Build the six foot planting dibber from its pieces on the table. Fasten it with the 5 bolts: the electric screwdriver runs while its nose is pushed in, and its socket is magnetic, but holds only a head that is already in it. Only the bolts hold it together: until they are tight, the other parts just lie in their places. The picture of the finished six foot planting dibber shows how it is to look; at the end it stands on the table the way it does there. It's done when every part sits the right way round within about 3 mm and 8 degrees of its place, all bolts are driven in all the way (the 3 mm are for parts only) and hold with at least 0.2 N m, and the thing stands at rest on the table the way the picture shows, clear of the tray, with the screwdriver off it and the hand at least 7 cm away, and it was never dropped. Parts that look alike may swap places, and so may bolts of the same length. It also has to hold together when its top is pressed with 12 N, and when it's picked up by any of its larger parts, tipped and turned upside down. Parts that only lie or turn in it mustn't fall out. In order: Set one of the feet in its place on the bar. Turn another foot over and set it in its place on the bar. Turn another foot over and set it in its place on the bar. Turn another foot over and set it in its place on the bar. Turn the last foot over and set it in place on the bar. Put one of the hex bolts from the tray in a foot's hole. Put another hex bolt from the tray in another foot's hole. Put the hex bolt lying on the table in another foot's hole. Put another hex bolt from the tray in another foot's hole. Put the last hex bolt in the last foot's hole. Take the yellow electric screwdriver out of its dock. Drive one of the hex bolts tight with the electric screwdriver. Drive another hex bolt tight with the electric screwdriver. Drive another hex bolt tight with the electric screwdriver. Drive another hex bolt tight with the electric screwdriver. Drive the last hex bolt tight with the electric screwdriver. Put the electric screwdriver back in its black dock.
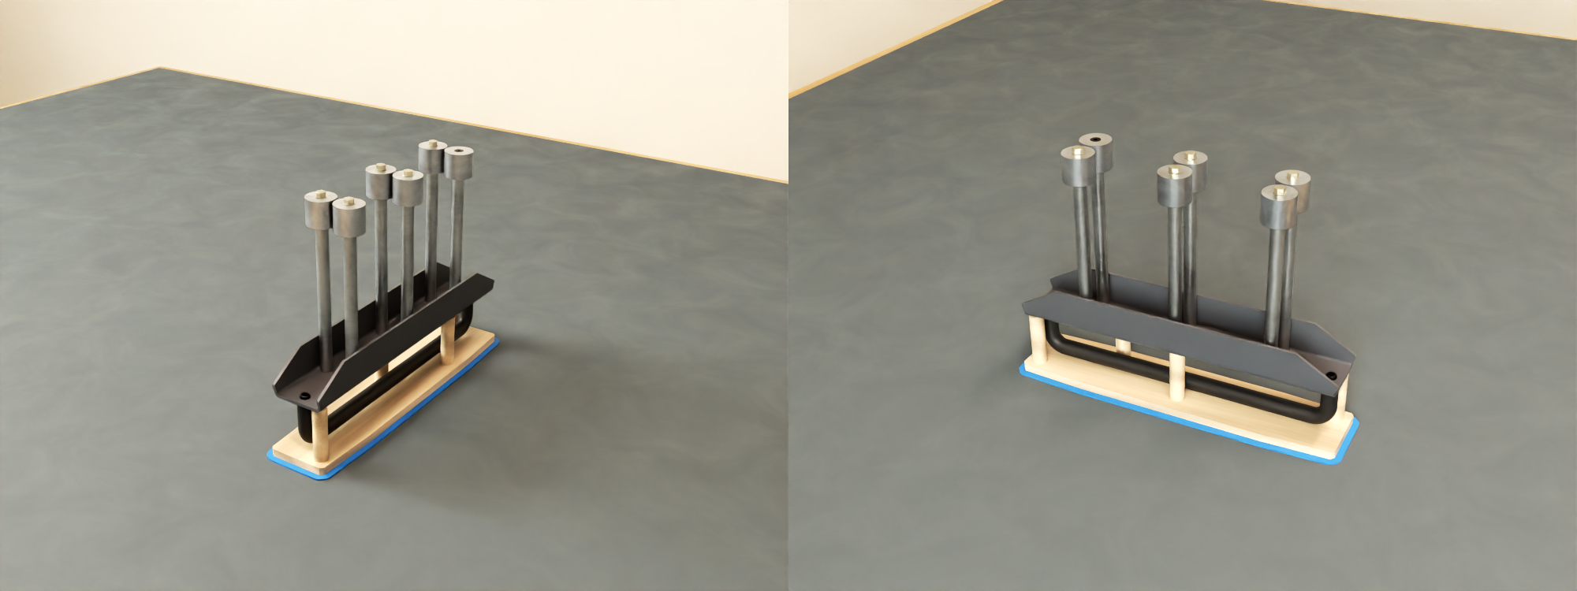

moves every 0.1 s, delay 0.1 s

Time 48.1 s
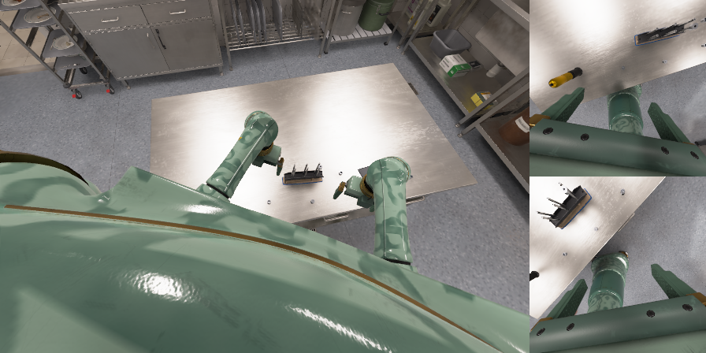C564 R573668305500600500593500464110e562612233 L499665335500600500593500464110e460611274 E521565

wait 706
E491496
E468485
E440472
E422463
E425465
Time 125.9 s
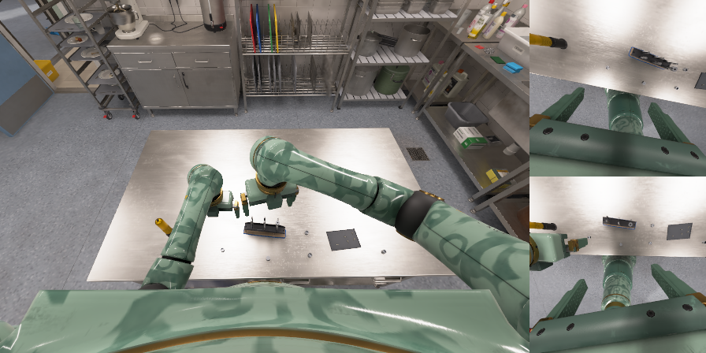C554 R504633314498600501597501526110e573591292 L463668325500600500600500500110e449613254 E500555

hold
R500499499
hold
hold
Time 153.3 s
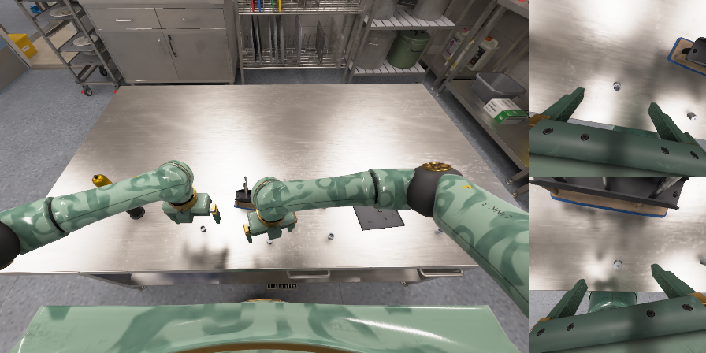C554 R504653305500600499596500526109e574580298 L451651314500600500600500500110e391582275 E500555

R501508500500500500465 L492493500
R501512501 L487489499
R501515501500500500474 L481484498
R501516500 L474480498
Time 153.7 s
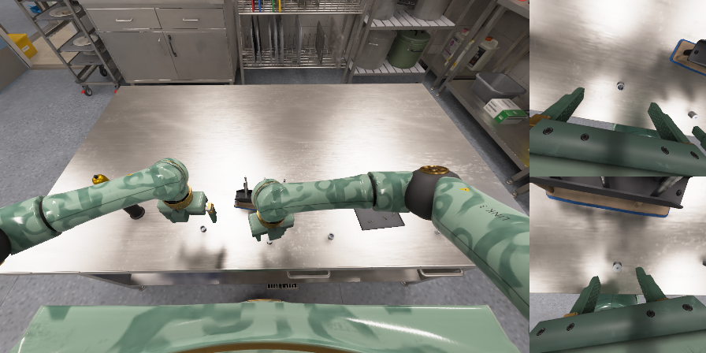C554 R505658305500600499597500526035e574582297 L446647313500600500600500500110e386579273 E500555

R501514499 L471478497
R501510499 L471478499
R501506500 L474480500
L479485500
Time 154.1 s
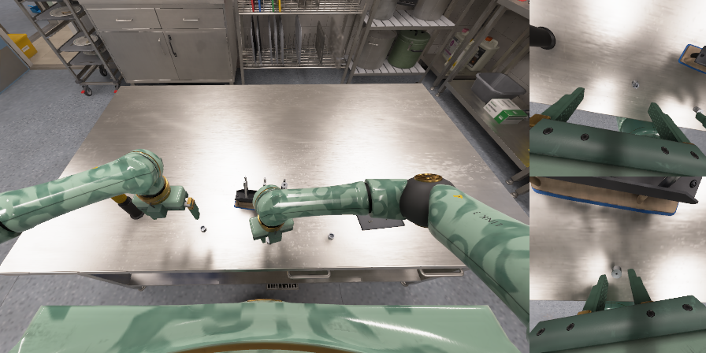C554 R505663305500600499597500526035e573585295 L435639313500600500600500500110e378570268 E500555

R500500500501500500503 L485489499
L491493499
R500500499500500500496 L495496500
L498498500
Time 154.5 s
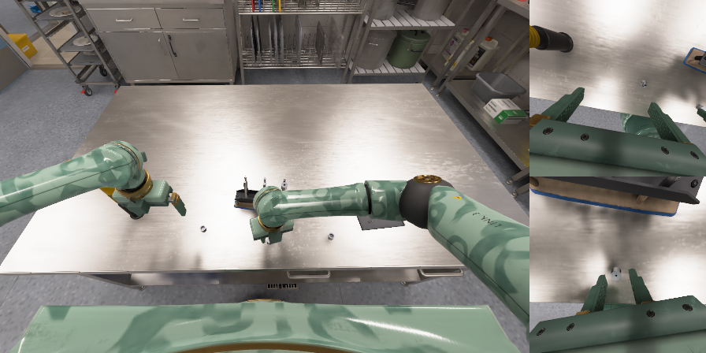C554 R505663305500600500597500526038e573585295 L430635313500600500600500500110e375567266 E500555

hold
hold
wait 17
R499501499
R498504498
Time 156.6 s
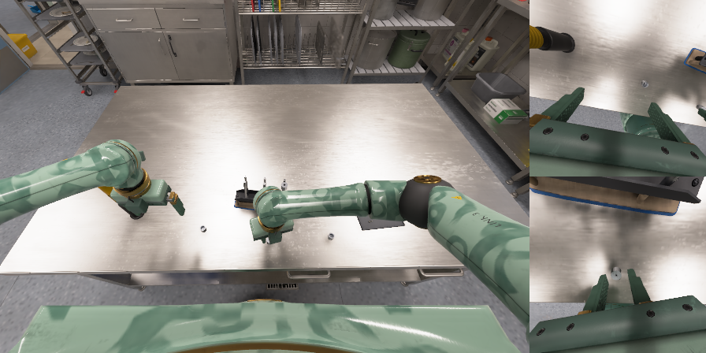C554 R505663305500600500597500526034e573585295 L429635313500600500600500500110e375567265 E500555

R498508498
R499510499
R500510499
R500508499500501501500
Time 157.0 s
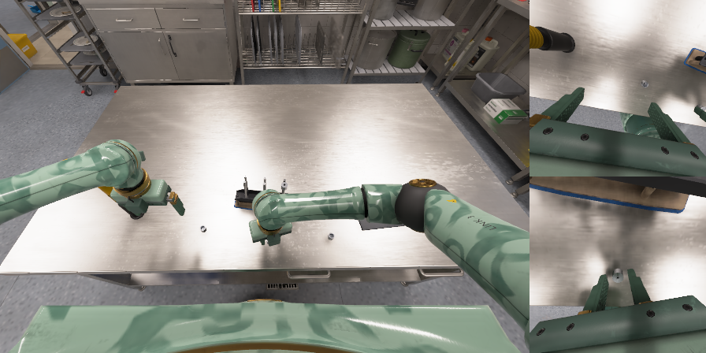C554 R504667304500600499597500526034e571587294 L429635313500600500600500500110e375567265 E500555

R499505499
R499502500
hold
R500500500
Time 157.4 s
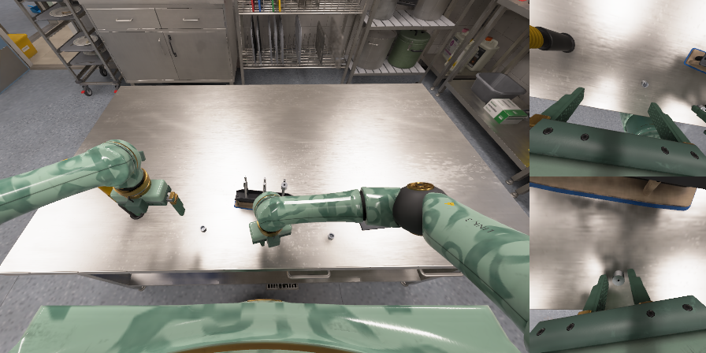C554 R504669304499600499597501525034e571588293 L430635313500600500600500500110e375567265 E500555

R500500499501500500466
hold
hold
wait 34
R500497500
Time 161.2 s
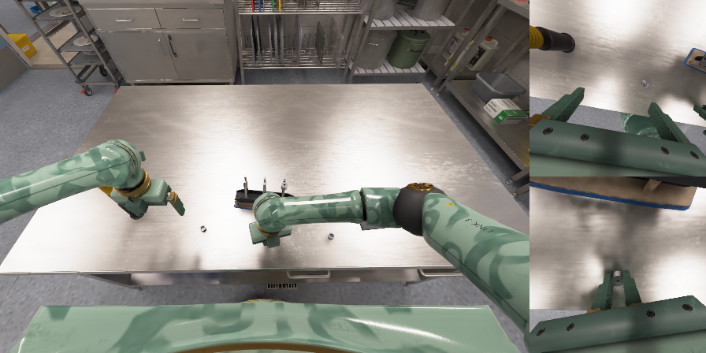C554 R504669304499600500597501525018e571588293 L429635313500600500600500500110e375567265 E500555

R500493499
R501486501
R501478504
R500467509
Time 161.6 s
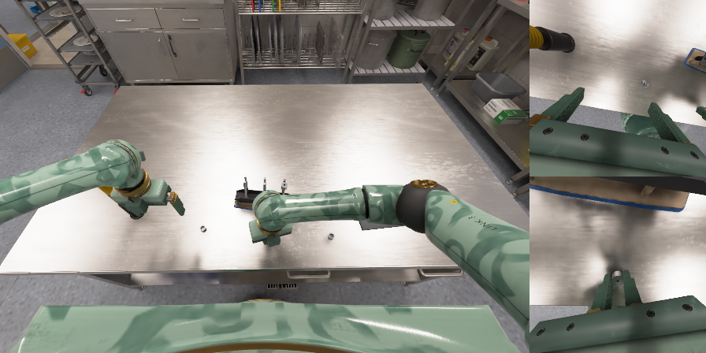C554 R504663305499600500597501525018e573585295 L429635313500600500600500500110e375567266 E500555

R499459514
R497455520499500499500
R496454526
R496455531
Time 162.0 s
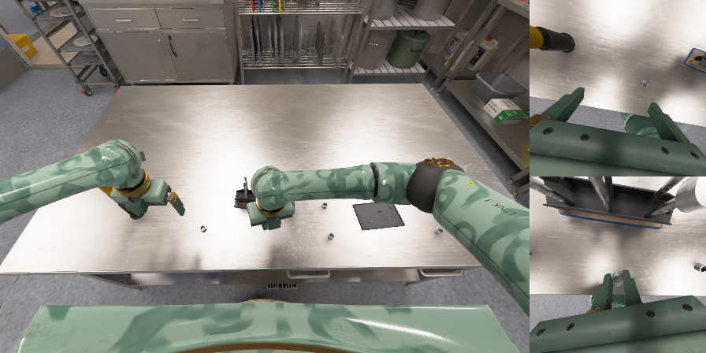C554 R503646313500600500597500525018e573575301 L429635313500600500600500500110e375567265 E500555

R496457533
R495459535
R495463536
R495472535
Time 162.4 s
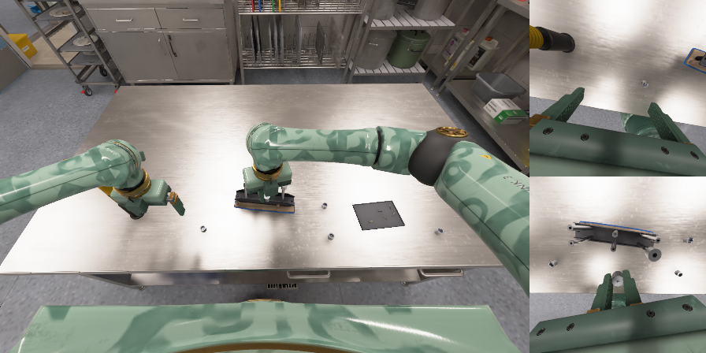C554 R501627329500600499597500525018e570564307 L430635313500600500600500500110e375567265 E500555

R496484531
R498495526
R499503519
R499507511501500500500
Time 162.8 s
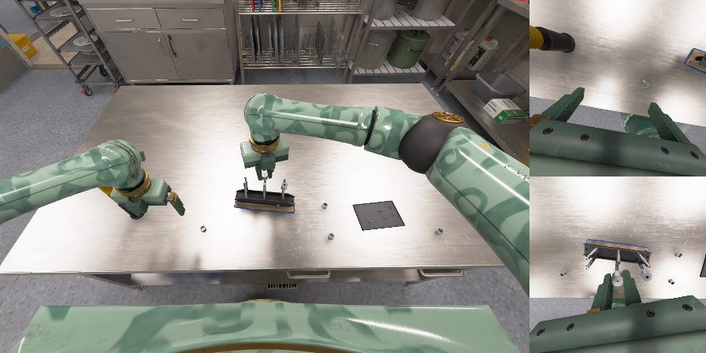C554 R500625338500600499597500525018e565561308 L430635313500600500600500500110e375567265 E500555

R500508505
R501506501
hold
R500500499
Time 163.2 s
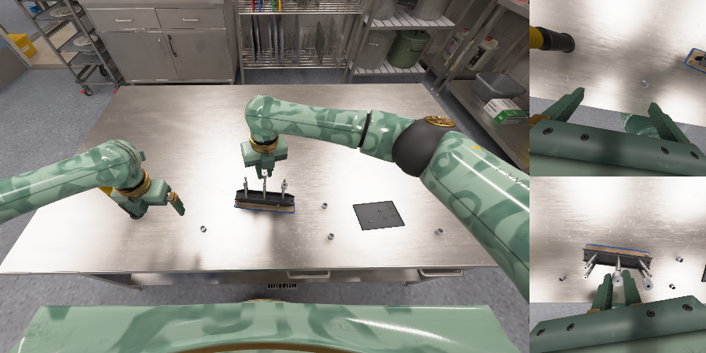C554 R500628340500600500597500525018e564563308 L429635313500600500600500500110e375567265 E500555

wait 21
R500500500
R500502500
R500504499
R500505499500500499500
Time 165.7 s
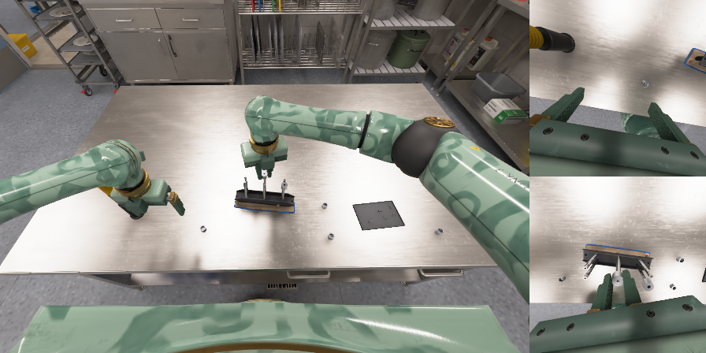C554 R500629339500600500597500525018e564563307 L430635313500600500600500500110e375567265 E500555

R501506500
R501507500
R500508500
R500507499
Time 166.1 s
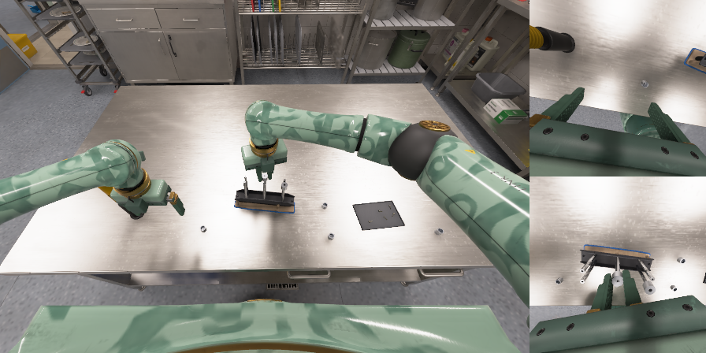C554 R500632340501600500597499525018e563565307 L429635313500600500600500500110e375567265 E500555

R500505500
R500503500
hold
R500500500
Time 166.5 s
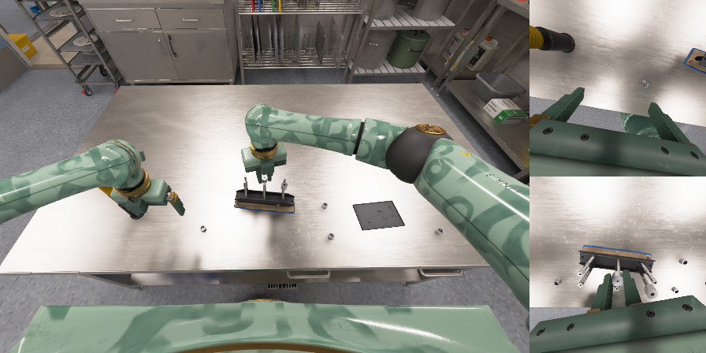C554 R500634340501600500597499525018e563566306 L429635313500600500600500500110e375567265 E500555

hold
hold
hold
hold
hold
hold
hold
hold
hold
hold
hold
hold
hold
hold
hold
hold
hold
hold
hold
hold
hold
hold
R501500500
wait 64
R501500499500500500514
R501500499500500500510
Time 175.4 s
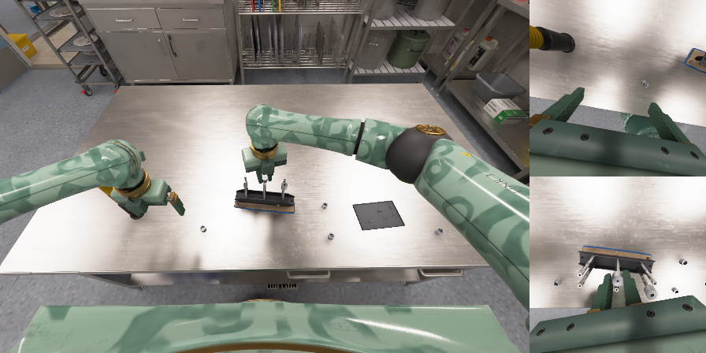C554 R500634340501600500597499525018e563566306 L429635313500600500600500500110e375567265 E500555

hold
R500499500
R500498500 L500500499500500500497
R499495500 L502502500
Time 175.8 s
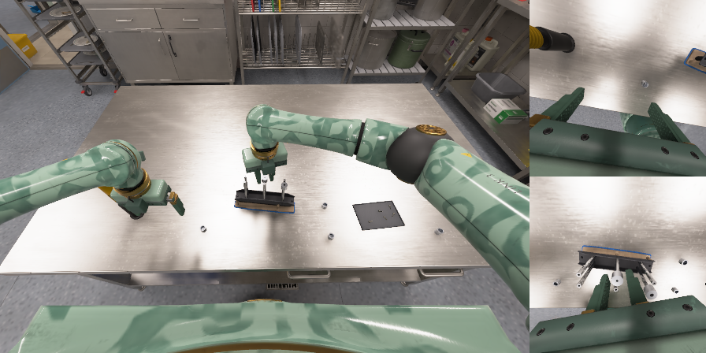C554 R501634340501600500597499525028e563566306 L429635313500600500600500500110e375567265 E500555

R499491500500500501500 L506505500500500500485
R499486500500500504500 L512509500
R499484499500501507500 L517514501500500500474
R498483498500502511500 L524521501
